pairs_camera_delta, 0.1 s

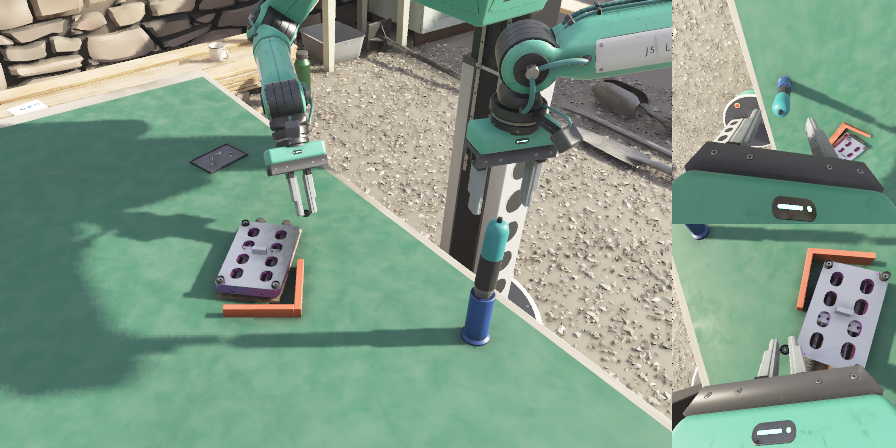R -57 -30 1203, 20 98 6, -94 21 -27, 15. L 229 -34 880, 0 80 60, -97 15 -20, 66. Base. Camera 1527, 0 -80 -59

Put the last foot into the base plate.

R: position x=-20 y=+8 z=-3 rotation rx=-0.5 ry=+4.3 rz=+3.1 grip=-5 | L: position x=+0 y=+0 z=+0 | base forward=+0 left=+0 turn_left=+0.0
